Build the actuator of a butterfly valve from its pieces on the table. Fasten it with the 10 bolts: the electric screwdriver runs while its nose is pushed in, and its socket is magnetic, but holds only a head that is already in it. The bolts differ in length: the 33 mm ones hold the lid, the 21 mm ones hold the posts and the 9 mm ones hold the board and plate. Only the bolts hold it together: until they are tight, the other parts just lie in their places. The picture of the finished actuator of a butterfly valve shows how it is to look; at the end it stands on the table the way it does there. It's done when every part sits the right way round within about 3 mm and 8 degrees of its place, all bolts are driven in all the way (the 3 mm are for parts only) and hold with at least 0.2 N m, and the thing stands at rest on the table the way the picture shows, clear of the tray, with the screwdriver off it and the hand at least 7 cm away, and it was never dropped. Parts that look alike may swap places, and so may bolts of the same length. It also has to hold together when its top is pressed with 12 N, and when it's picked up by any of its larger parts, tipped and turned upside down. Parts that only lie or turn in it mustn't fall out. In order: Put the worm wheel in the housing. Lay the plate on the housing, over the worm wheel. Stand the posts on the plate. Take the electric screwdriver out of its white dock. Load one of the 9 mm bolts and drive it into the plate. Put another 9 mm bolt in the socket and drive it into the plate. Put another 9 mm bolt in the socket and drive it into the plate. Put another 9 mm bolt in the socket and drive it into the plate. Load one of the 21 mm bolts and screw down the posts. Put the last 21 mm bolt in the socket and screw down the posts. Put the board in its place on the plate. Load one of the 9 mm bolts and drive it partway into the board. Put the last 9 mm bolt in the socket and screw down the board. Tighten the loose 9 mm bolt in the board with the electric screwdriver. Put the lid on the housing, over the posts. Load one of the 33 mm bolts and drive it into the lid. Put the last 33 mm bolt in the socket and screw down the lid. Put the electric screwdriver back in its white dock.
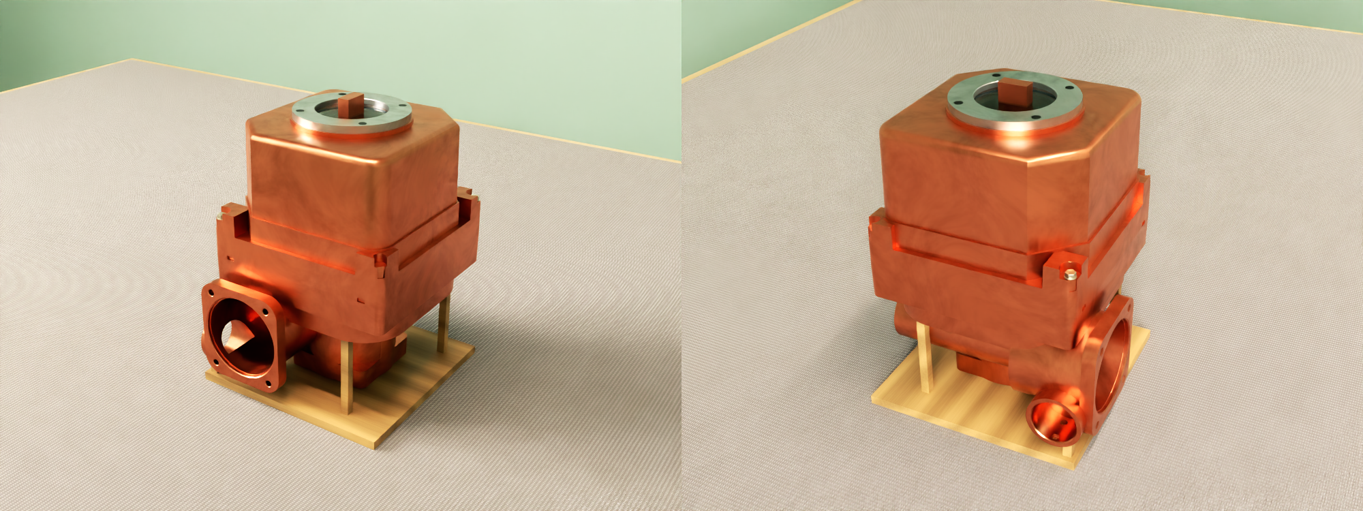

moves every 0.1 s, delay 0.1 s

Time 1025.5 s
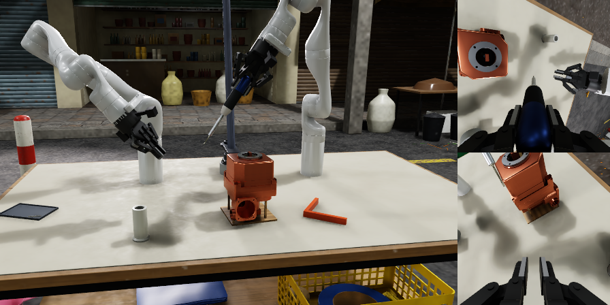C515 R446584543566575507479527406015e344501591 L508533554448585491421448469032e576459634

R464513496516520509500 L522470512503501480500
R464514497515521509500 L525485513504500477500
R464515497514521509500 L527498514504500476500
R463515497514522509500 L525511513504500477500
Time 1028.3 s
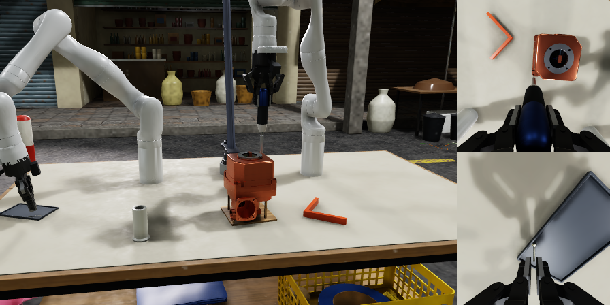C515 R347625532514599508461498592007e359491580 L525547563500600499406500466032e567461630

hold
R500500500
hold
hold
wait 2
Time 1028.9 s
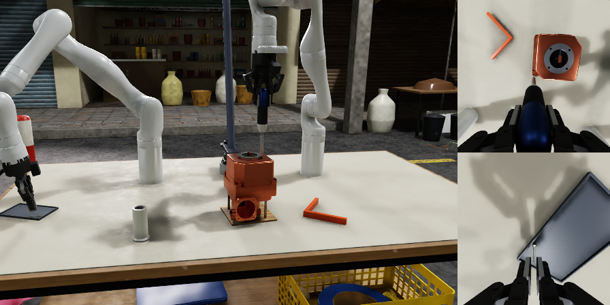C515 R347625532514599508461498592007e359491580 L525547563500600499406500466032e567461630

hold
hold
hold
hold
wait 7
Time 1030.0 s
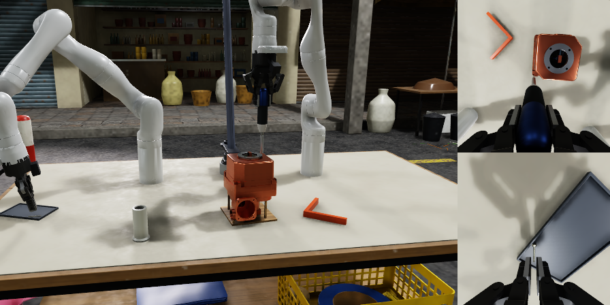C515 R347625532514599508461498592007e359491580 L525547563500600499406500466032e567461630

hold
hold
hold
hold
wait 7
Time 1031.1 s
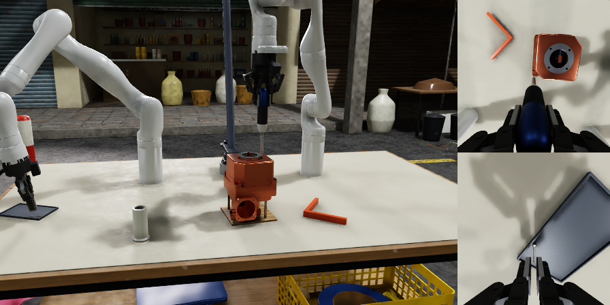C515 R347625532514599508461498592007e359491580 L525547563500600499406500466032e567461630

hold
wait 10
L501501500
L501504500
L501505500
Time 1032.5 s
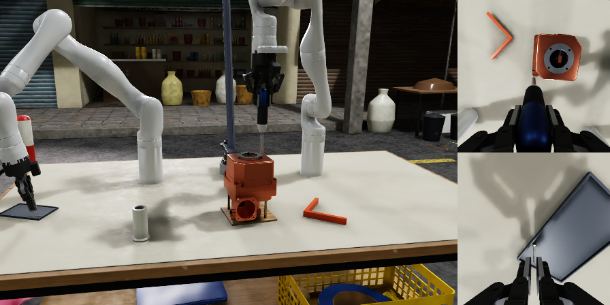C515 R347625532514599508461498592007e359491580 L525548563500600499406500466032e567461630

L501505500
L500505500
L500505500
L500505500
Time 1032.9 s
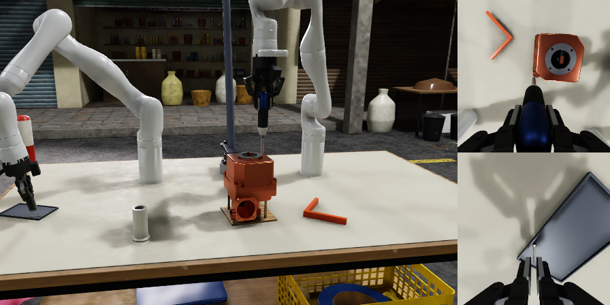C515 R347625532514599508461498592007e359491580 L525550563500600499406500466032e566461629

L500505500
L500505500
L500505500
L499505500
